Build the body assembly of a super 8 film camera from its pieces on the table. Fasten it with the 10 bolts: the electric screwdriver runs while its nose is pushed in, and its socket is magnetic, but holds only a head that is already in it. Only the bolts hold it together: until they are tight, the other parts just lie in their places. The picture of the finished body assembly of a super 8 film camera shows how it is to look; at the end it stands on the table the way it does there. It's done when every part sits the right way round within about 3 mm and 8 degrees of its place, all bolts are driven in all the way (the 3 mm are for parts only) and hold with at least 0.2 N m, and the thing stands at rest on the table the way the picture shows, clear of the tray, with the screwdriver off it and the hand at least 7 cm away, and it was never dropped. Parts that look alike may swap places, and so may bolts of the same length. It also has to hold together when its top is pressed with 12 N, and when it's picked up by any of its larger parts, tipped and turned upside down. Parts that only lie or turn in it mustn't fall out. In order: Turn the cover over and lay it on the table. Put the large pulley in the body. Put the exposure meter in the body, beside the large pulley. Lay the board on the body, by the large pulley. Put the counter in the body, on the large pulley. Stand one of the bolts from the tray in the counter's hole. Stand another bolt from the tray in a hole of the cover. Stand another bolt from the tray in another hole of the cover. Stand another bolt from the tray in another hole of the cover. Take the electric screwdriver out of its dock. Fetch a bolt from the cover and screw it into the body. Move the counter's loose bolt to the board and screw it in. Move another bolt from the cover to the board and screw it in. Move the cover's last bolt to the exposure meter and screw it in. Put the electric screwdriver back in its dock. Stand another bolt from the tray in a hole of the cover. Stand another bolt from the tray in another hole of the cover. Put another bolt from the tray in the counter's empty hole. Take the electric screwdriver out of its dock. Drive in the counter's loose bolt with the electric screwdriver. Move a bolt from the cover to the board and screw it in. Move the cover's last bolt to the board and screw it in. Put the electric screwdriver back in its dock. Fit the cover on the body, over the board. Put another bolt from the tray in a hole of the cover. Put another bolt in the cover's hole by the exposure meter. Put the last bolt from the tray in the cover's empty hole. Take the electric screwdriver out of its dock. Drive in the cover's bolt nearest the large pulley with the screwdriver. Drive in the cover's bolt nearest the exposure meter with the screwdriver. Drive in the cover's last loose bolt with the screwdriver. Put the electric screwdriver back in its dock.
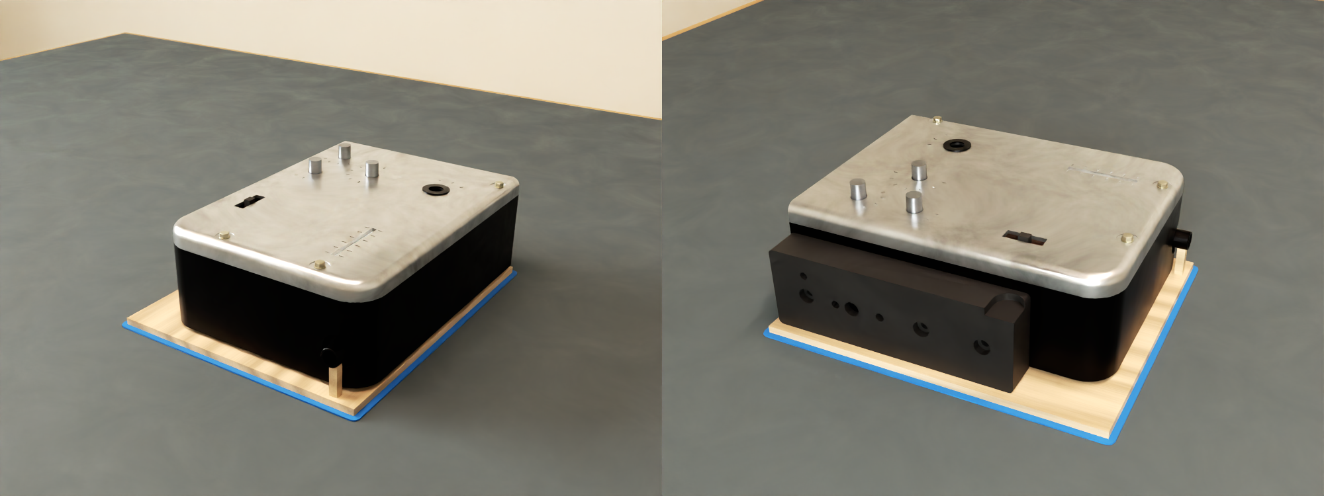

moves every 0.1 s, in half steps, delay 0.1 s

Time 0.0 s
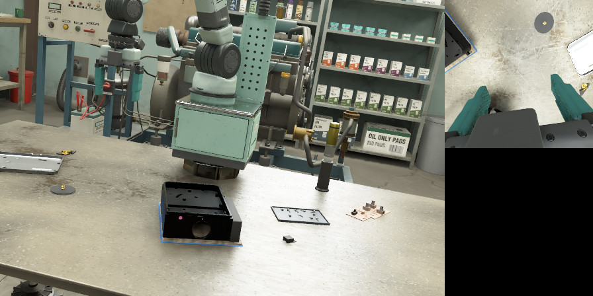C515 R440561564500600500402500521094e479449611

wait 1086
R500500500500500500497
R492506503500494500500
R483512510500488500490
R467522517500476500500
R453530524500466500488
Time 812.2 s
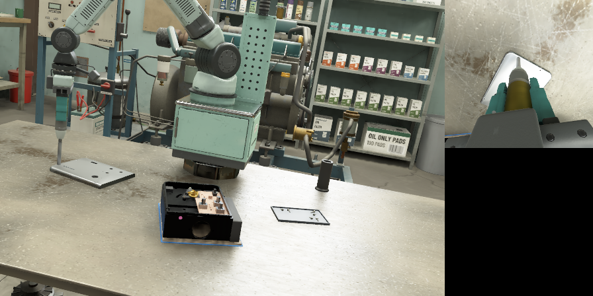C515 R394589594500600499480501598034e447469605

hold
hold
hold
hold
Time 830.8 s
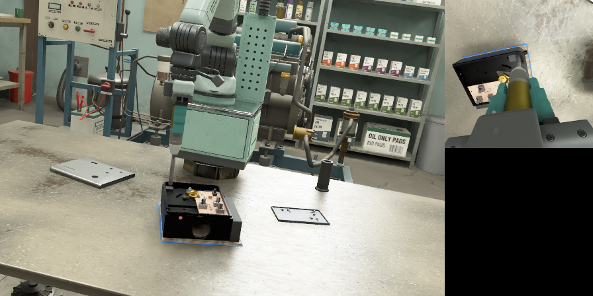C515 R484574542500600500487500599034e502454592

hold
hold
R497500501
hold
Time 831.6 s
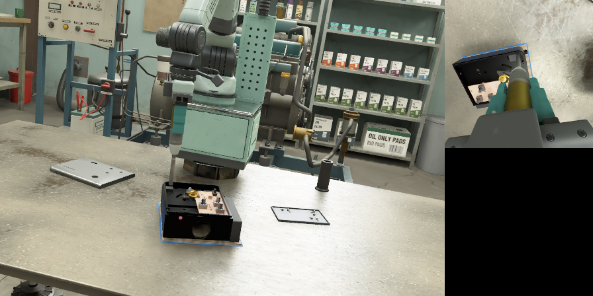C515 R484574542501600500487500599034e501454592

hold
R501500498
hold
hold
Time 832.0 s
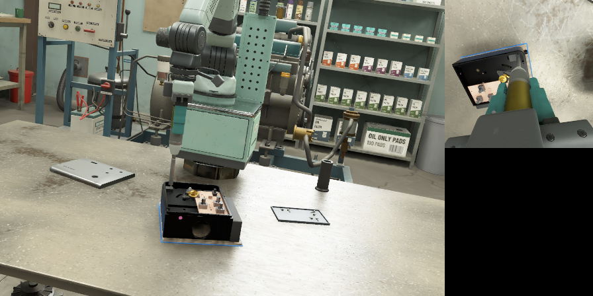C515 R484574542500600501487499599034e502454592

R500502500
R500506500
R500508500
R499508502
R500498500
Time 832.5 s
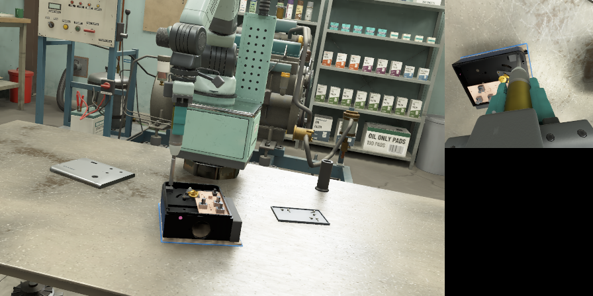C515 R484575542500600501487499599034e502454591

hold
hold
hold
hold
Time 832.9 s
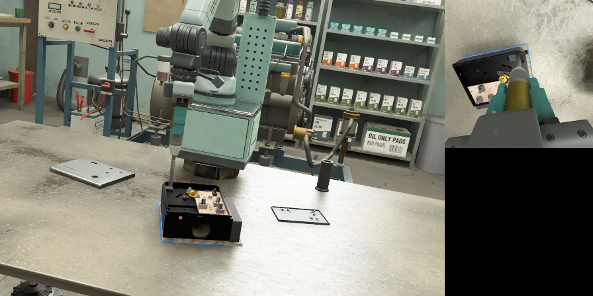C515 R484574542500600500487500599034e502454592

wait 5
R499498502
R499500502
R500502500
R500504500
R502504501
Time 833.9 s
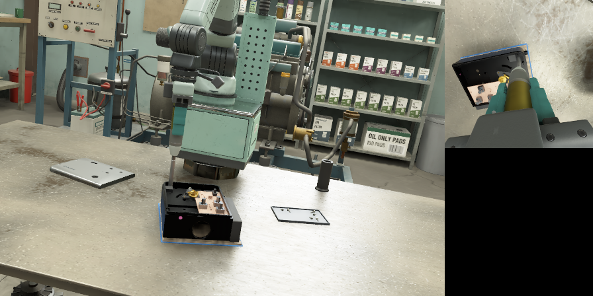C515 R484575542500600500487500599034e502454591

R502504501
R502504501
R499506502
hold
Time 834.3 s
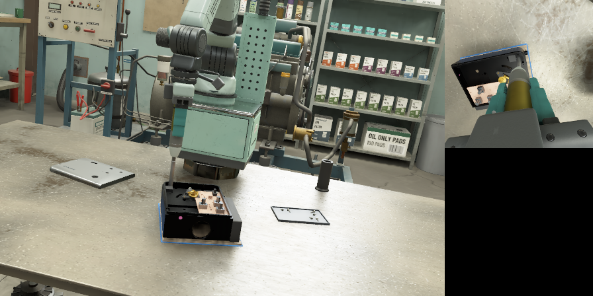C515 R484576542500600500487500599034e502454591

hold
hold
R500504500
hold
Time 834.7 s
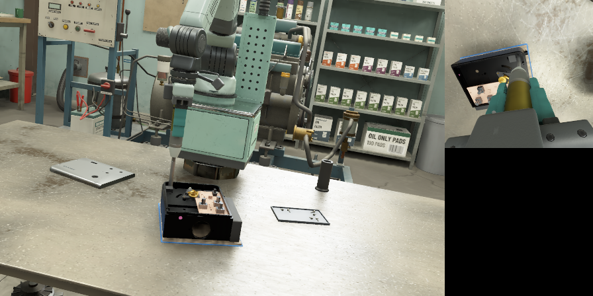C515 R484576542500600500487500599034e502454591

R502504501
R502506501
R504506502
hold
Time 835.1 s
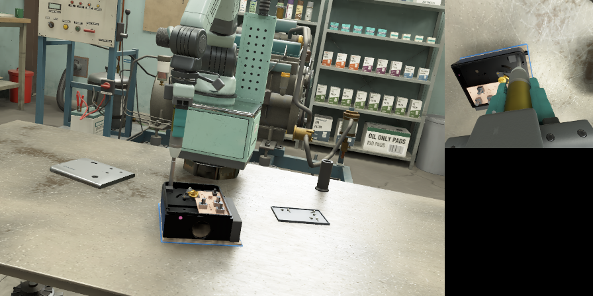C515 R484576542500600500487500599034e502454591

hold
R501504503
R500506504
R498506504
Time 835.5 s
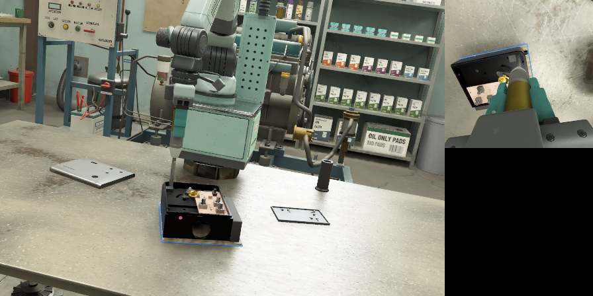C515 R484576542500600500487500599034e502454591

hold
R498504499
R498506499
R500506500
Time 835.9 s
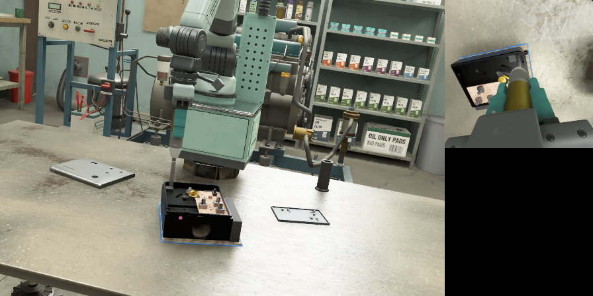C515 R484576542500600500487500599034e502454591

hold
R501506503
hold
hold
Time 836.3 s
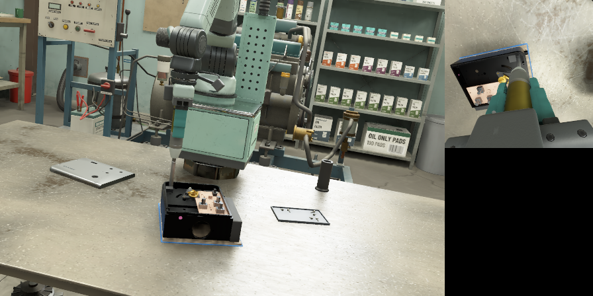C515 R484576542500600500487500599034e502454591

R500506500
R500508500
hold
hold
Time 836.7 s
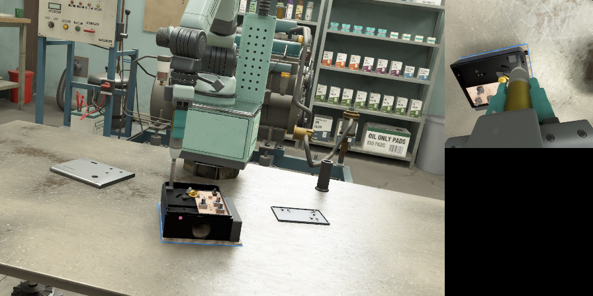C515 R484577542500600500487500599034e502455590

hold
hold
R501506503
R501508503
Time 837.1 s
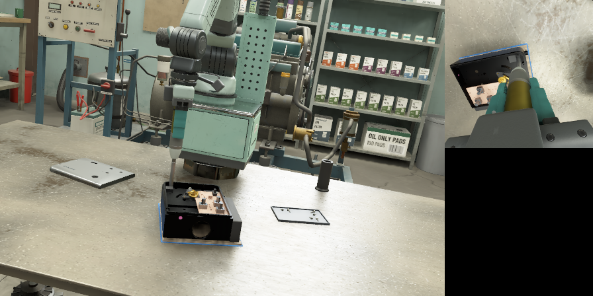C515 R484577542500600500487500599034e502455591

hold
hold
R499506502
hold
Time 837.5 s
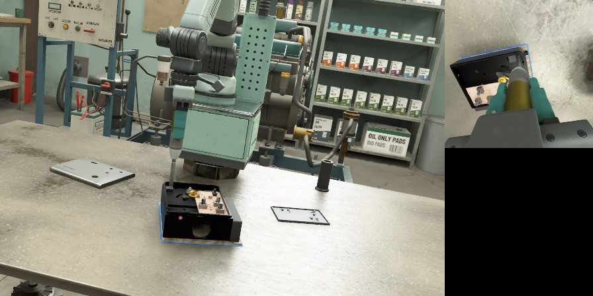C515 R484577542500600500487500599034e502455590

R500508500
hold
hold
R501506503
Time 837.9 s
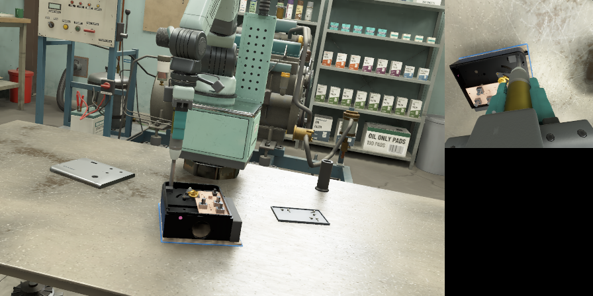C515 R484577542500600500487500599034e502455590

hold
hold
R499506502
hold
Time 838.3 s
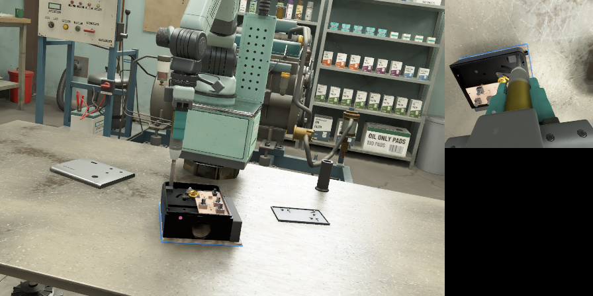C515 R484577542500600500487500599034e502455590

hold
hold
hold
hold
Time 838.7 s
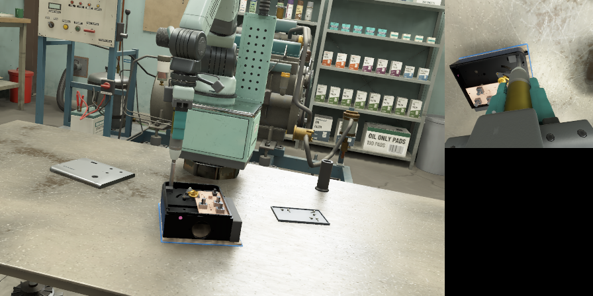C515 R484577542500600500487500599034e502455590

hold
hold
hold
hold
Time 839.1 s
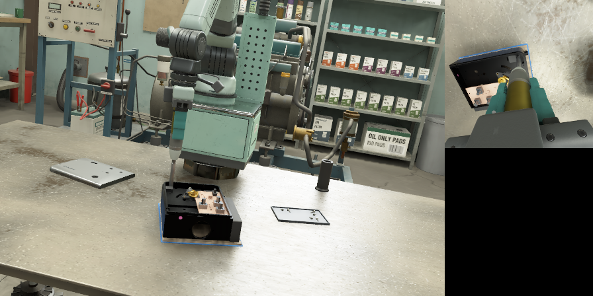C515 R484577542500600500486500599034e502455590

hold
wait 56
R499502502
R499496502
R499488502
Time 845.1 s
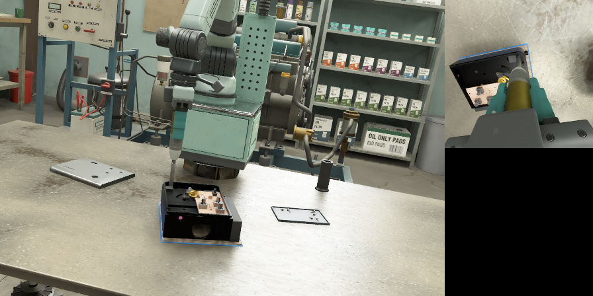C515 R484577542500600500487500599034e502455591

R500476500
R502460501
R507452499500496500500
R517448496500492500500
